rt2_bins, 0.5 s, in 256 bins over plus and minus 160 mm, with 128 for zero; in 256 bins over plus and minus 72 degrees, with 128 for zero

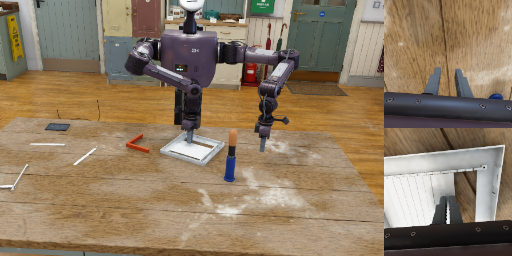R 316 32 29, 1 -1 -100, -90 44 -1, 5. L 465 372 87, 0 -1 -100, 99 -17 0, 26. Base. Camera 1958 81 862, -91 -2 -42, -4 100 4

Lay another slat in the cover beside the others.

0 141 96 163 128 129 142 234 128 128 128 128 128 128 195 128 128 128
